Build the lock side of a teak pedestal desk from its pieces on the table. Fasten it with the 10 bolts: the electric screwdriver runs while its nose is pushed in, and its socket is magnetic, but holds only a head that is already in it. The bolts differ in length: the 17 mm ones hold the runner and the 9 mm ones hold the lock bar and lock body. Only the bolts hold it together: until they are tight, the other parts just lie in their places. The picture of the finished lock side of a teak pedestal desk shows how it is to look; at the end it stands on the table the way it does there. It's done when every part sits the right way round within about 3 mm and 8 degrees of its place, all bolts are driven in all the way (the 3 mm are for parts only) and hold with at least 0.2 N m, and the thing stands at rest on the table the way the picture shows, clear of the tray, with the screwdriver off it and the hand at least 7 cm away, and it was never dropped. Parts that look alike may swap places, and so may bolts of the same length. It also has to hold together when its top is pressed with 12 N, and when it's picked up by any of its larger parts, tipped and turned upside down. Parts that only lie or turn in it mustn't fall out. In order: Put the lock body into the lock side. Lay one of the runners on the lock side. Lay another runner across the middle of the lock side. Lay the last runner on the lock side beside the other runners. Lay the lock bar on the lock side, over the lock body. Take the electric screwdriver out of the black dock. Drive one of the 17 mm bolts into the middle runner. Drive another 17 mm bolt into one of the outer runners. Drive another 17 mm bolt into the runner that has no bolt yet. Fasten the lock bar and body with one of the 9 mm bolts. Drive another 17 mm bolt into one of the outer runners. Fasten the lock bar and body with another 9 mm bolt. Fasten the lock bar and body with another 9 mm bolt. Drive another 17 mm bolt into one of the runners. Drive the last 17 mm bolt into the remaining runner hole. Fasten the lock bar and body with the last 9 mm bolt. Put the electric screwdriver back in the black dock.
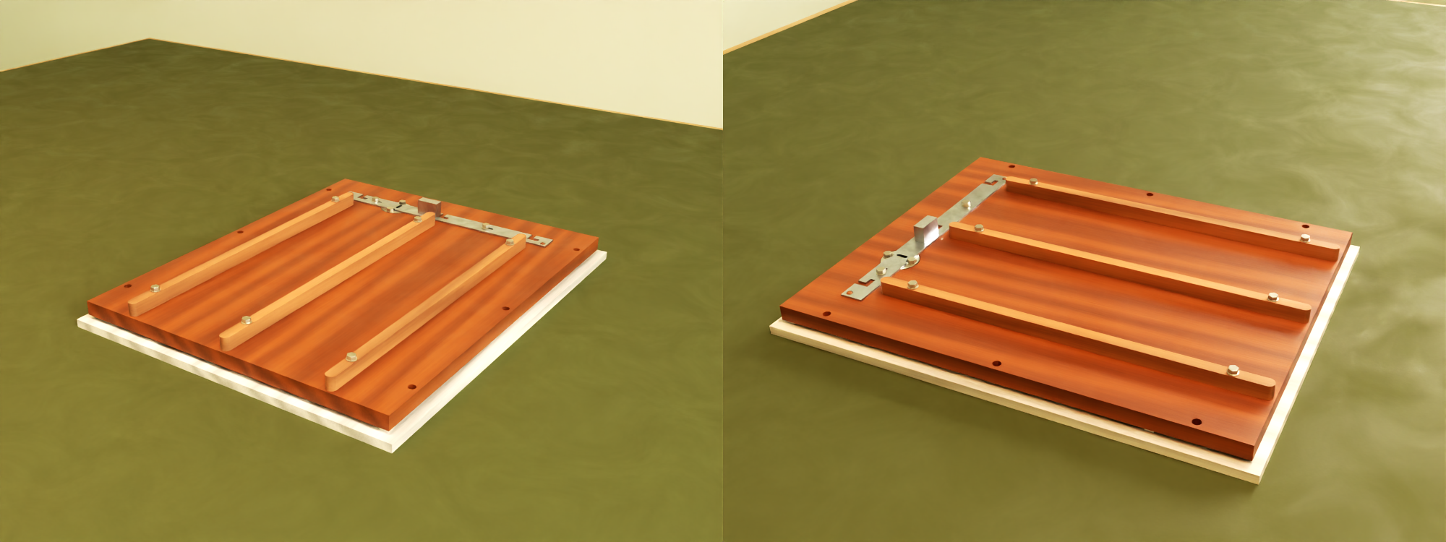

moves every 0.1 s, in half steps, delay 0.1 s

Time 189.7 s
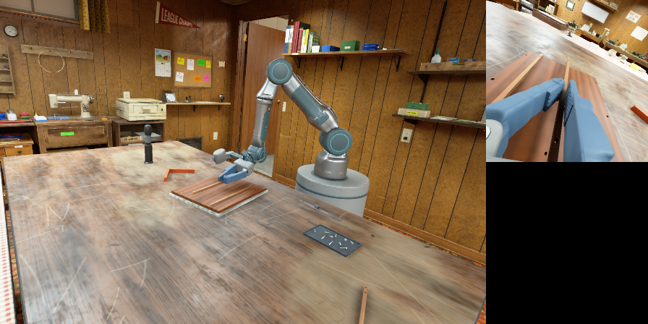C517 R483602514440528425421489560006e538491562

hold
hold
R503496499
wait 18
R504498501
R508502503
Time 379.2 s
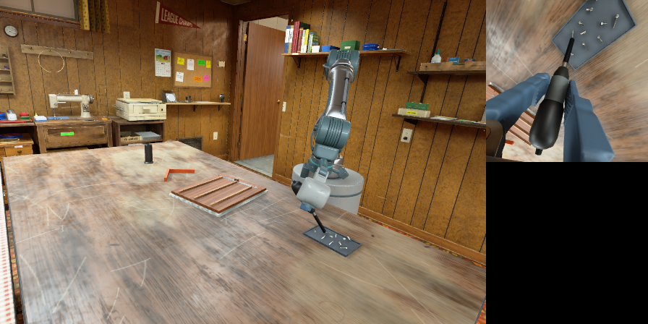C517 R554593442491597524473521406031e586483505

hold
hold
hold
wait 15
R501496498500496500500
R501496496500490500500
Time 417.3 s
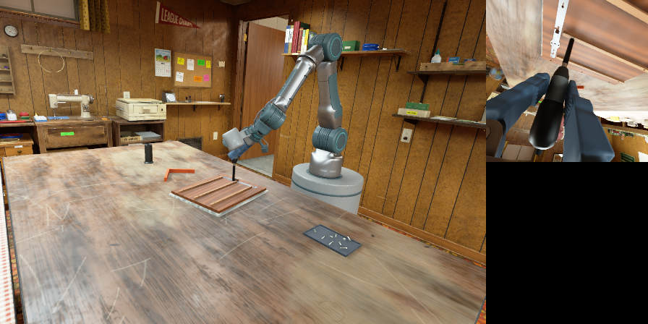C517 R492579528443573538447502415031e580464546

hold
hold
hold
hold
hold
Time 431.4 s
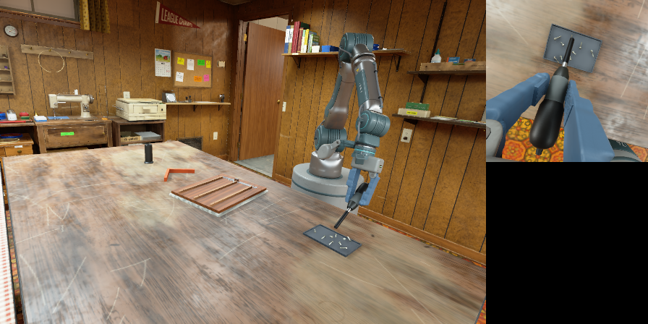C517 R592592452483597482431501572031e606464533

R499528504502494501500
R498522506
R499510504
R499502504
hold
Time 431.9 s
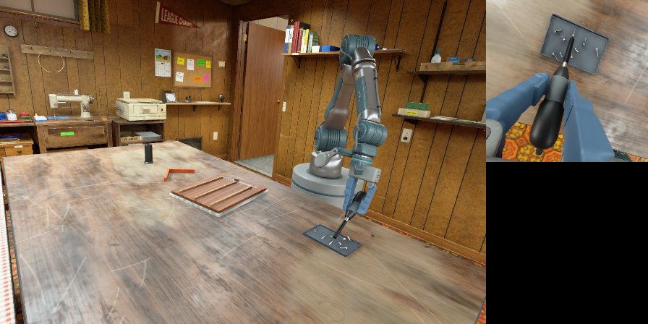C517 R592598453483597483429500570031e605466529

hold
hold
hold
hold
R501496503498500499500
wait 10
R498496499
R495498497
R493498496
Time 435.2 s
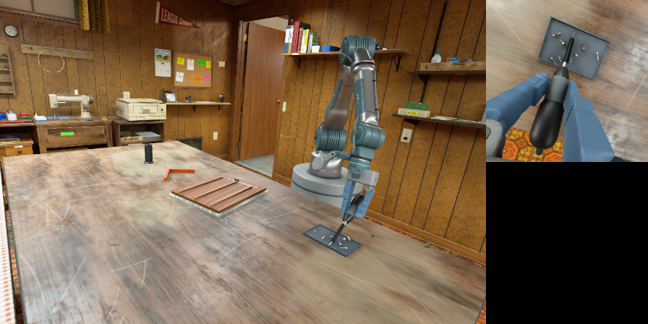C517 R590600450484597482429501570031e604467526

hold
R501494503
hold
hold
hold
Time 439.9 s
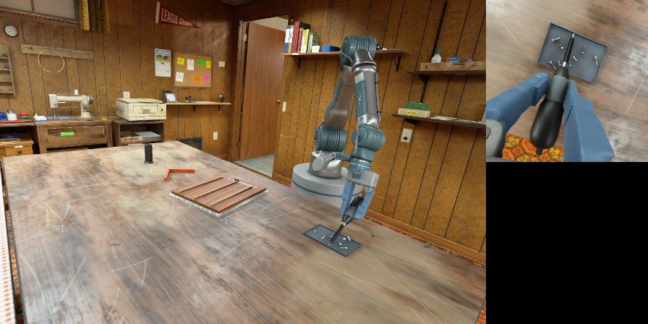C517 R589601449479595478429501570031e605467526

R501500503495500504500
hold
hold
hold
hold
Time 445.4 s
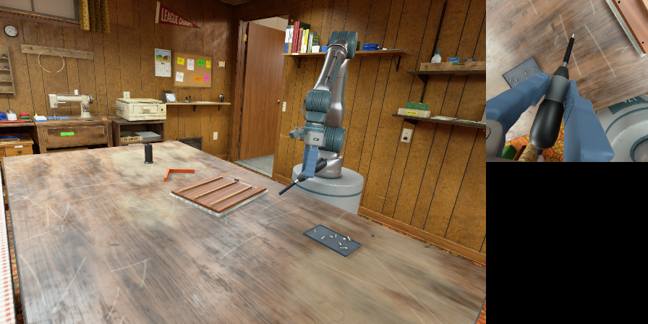C517 R555577481499599487520513597031e598459555

R414478541490556476500
R411480546488554478500
R412480552487552479500
R414482556487550479500
R416484557485548480500
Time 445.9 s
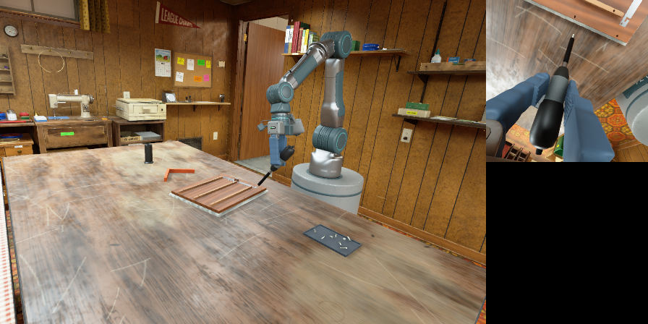C517 R535573491510596475561514578031e591460557

R419484559483546482500
R422486563482544483500
R422484566484542484500
R422482566483540486500
R421484568482540488500
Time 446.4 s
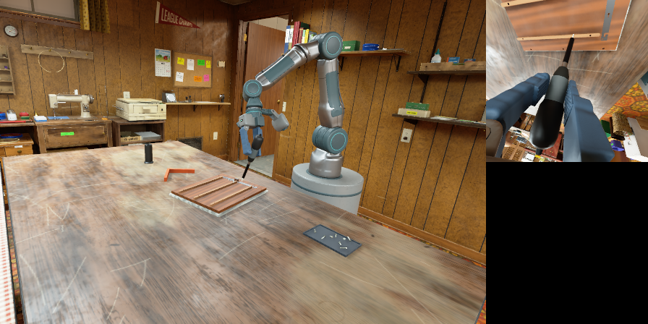C517 R514569507512589456588511546031e581462561

R424486570481538489500
R431490571482536491500
R436494570484532492500
R441498566486528493500
R446500563487524494500
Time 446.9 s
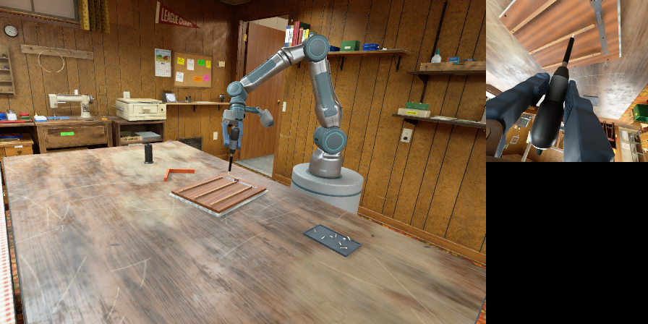C517 R493568527503579439599506512031e571465568

R454502554491520496500
R463506548491518496500
R474510535492514497500
R482514527494510498500
R491516513497506498500
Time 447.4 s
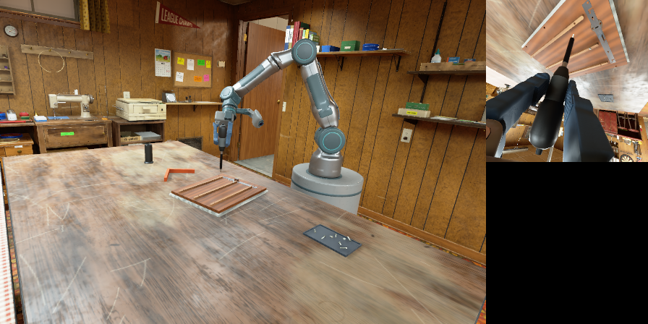C517 R485570538497574433600502498031e563468573

R498516503
hold
R503500499
hold
hold
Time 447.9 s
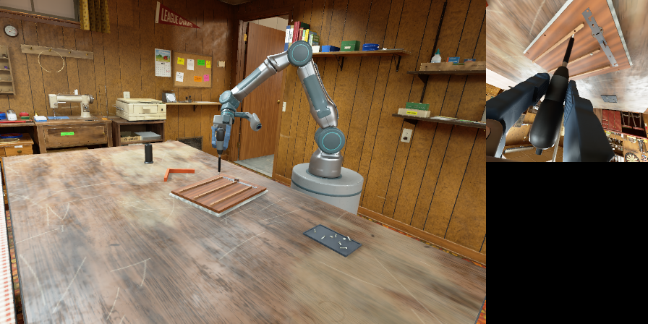C517 R483573539497573432600501497031e561469574

hold
hold
hold
hold
hold
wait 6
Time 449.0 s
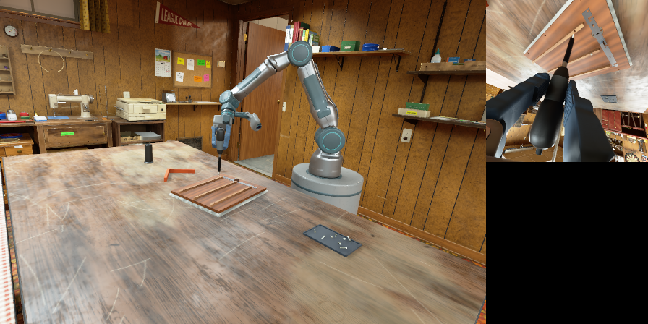C517 R483573538497573432600501497031e561469574

R502498501
R502500501
R502500501
R503500502
R503500502
R502502501
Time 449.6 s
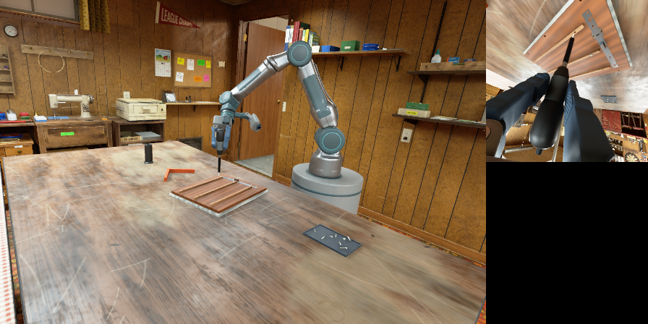C517 R483574539497573432600501497031e561469574

hold
R503500499
R504500501
R504500501
R502500501
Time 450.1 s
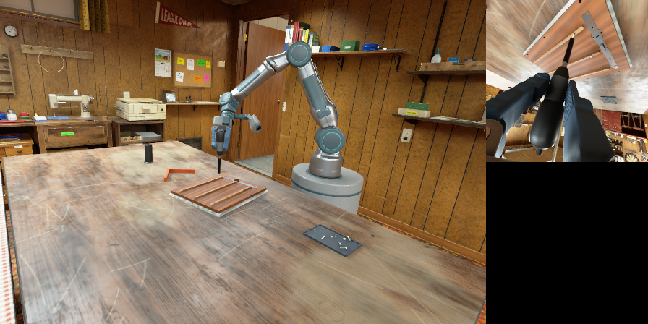C517 R483575539497573432600501497031e560470574

R502500501
R502500501
R503500499
R503496499
hold
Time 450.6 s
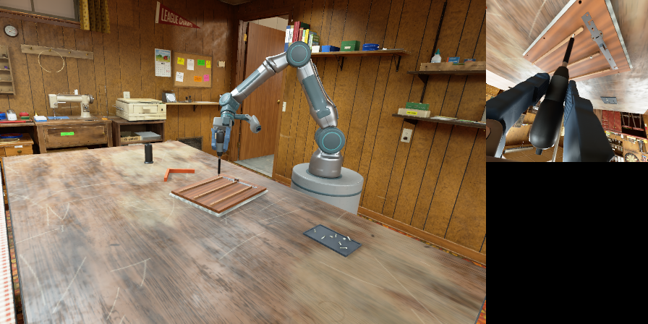C517 R483576539497573432600501497031e560470574

hold
hold
hold
hold
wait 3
R504496501
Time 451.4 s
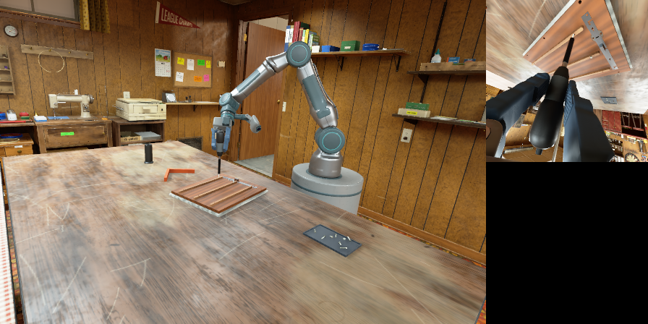C517 R483576539497573432600501497031e560470574

R506498502
R506498502
R506498502
hold
hold
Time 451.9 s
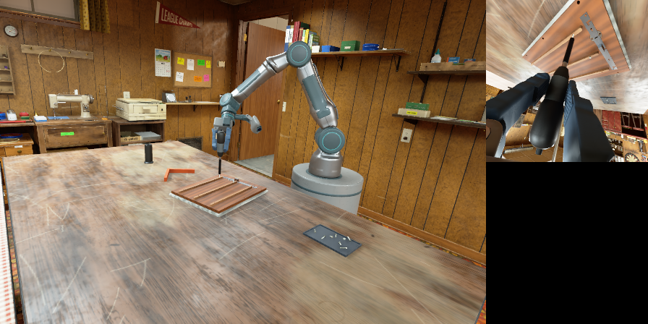C517 R484576539497573432600501497031e560470574

R503498502
hold
R503498499
R502498497
R501498496
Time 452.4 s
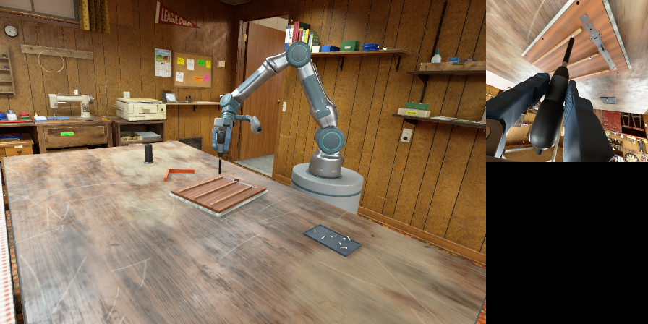C517 R484576539497573432600501497031e560470574

R500498500
hold
hold
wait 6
R502498501
hold
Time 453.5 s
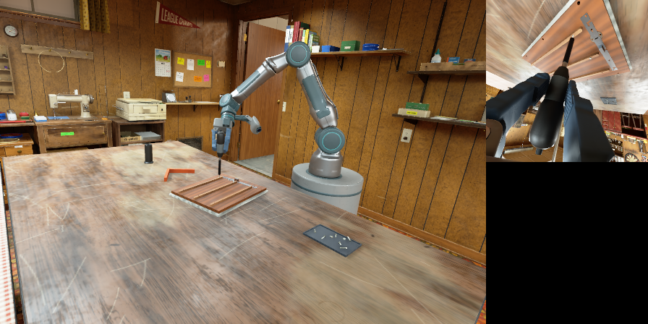C517 R484577539497573432600501497031e559470574

R502500501
hold
R503500499
R503500499
R504500501
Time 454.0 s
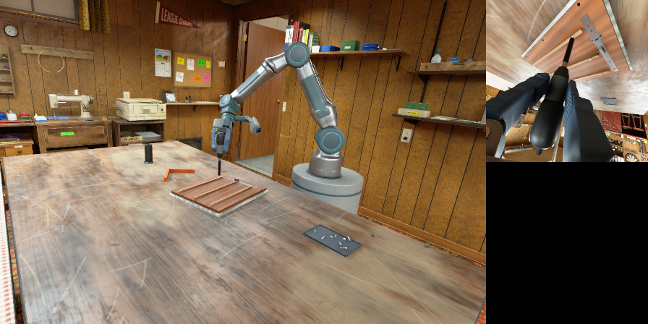C517 R483578539497573432600501497031e559470574

hold
R502498501
R503500499
R503502499
R503496499
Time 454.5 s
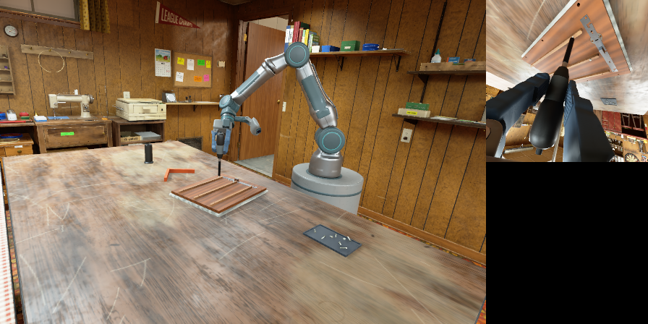C517 R484578539497573432600501497031e559470574

hold
hold
hold
hold
hold
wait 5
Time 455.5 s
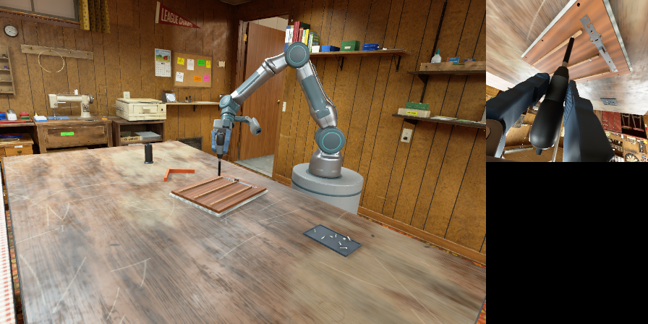C517 R484578539497573432600501497031e559470574

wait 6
R503498499
R503502499
R503504499
hold
hold
R503502499
R504504498
hold
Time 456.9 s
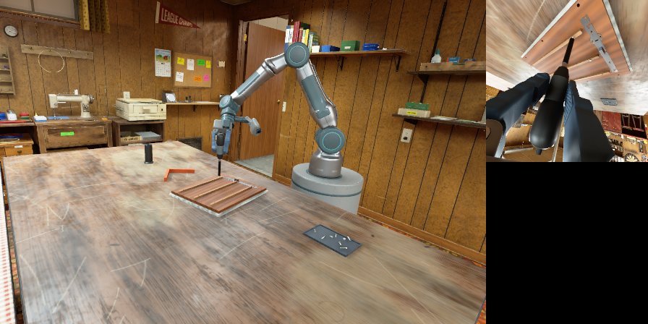C517 R484579539497573432600501497031e558471574

R506502499
R504502501
R503502502
R501502503
R500504500
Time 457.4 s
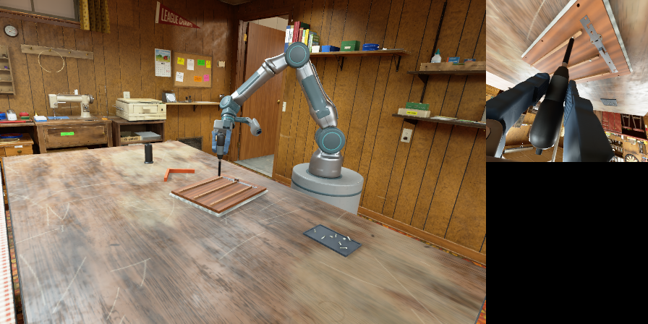C517 R484579539496573432600502497031e558471575

R498504499
R499502497
R502502497
hold
R505502496
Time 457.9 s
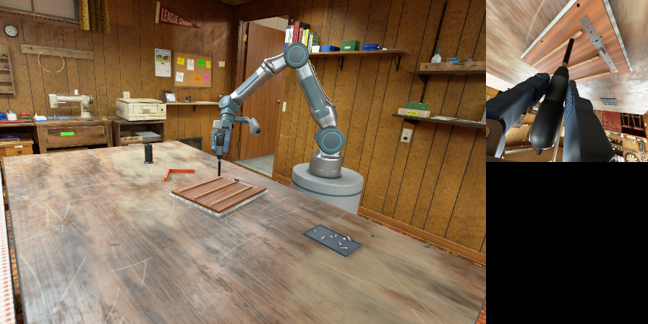C517 R483579539497573432600501497031e558471574

R504502498
R503504499
hold
R502502501
R503502499
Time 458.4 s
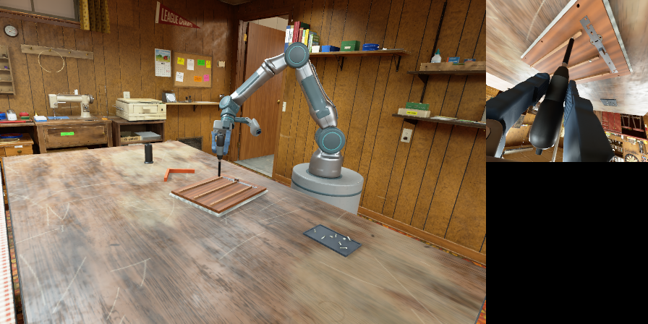C517 R484579539497573432600501497031e558471574

hold
hold
hold
R503504499
hold
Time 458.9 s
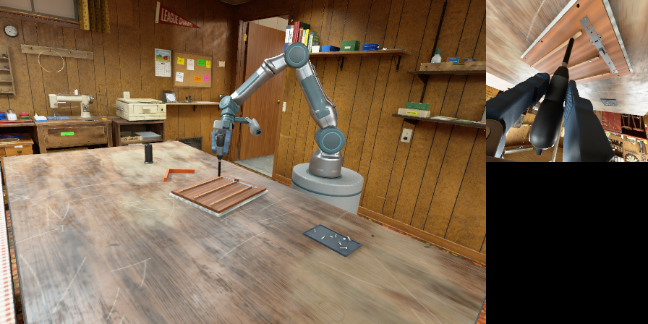C517 R484579539497573432600501497031e558471574

hold
hold
hold
hold
R503504499
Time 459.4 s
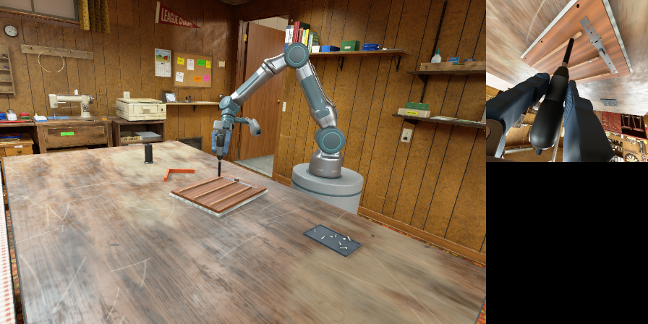C517 R484579539497573432600501497031e558471574

hold
hold
hold
hold
R503504499
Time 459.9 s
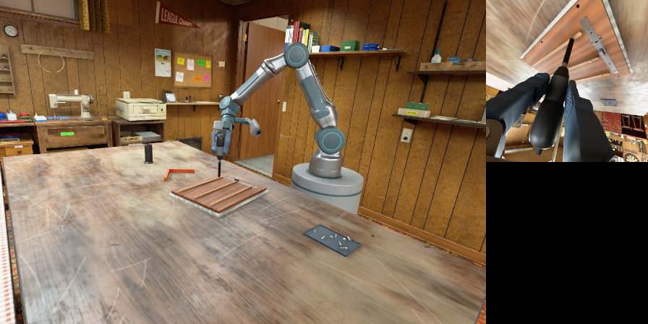C517 R484580539497573432600501497031e558471575

hold
hold
hold
hold
R501504498
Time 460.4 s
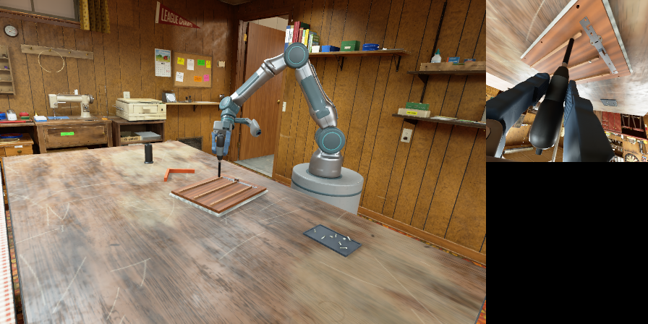C517 R484580539497573432600501497031e558471575

hold
hold
hold
hold
R503504499
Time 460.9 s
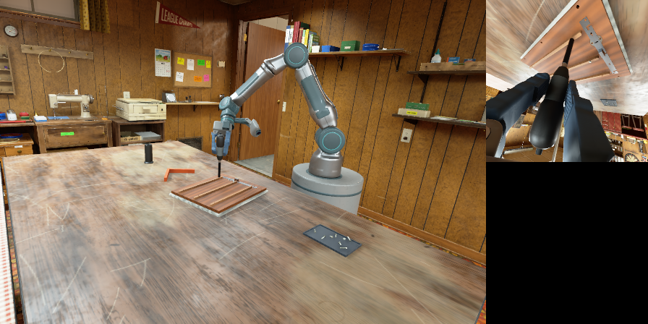C517 R484580539497573432600501497031e557471575

hold
hold
hold
hold
hold
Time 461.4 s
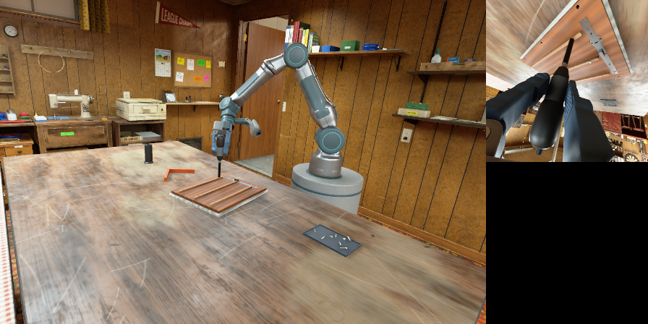C517 R484580539497573432600501497031e557471575

R503504499
hold
R501506498
R501504498
hold
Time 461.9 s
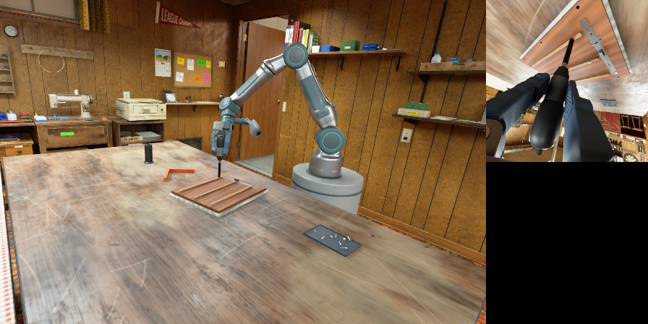C517 R484581539497573432600501497031e557471575

hold
hold
hold
hold
hold
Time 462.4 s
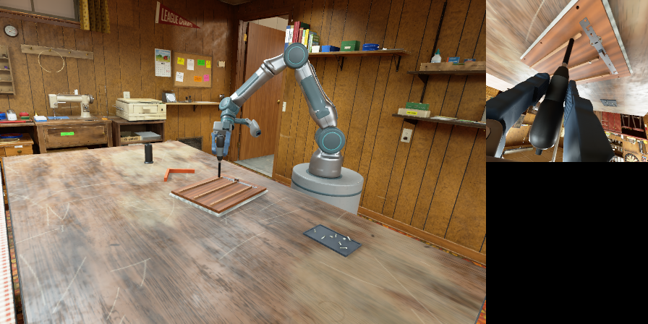C517 R484580539497573432600501497031e557471575

hold
hold
hold
hold
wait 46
R503492499
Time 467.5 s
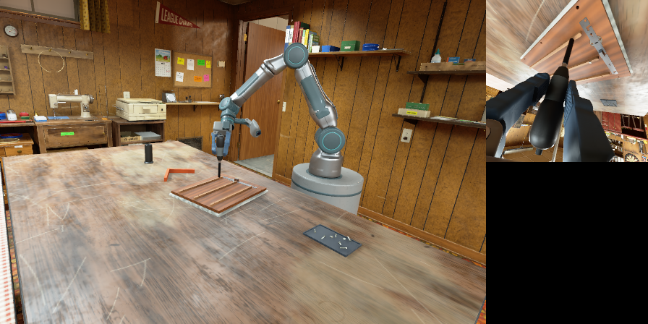C517 R484580539497573432600501497031e557471575

R503474499
R508454496502498504500
R518434491505494511500
R539442471510486514500
R559460448513478513500
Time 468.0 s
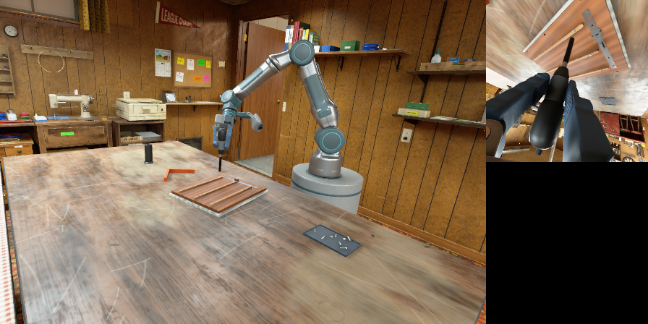C517 R487570537496576435600507501031e567466572

R574480429515470510500
R579490428515466510500
R578496430515464510500
R574500432517464511500
R576502433517462511500
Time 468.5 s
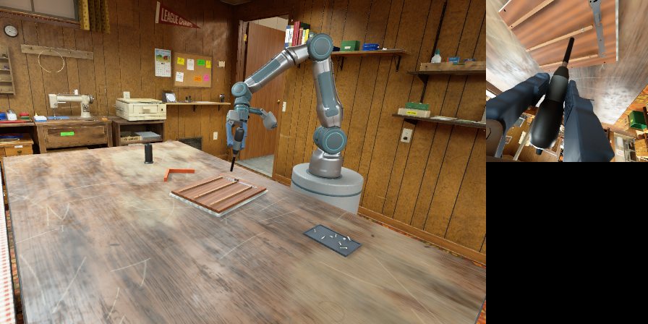C517 R507569517506585448593514534031e580462565

R582504435517458514500
R587504438516456516500
R589504439516456516500
R588506444515454517500
R589506446514450519500
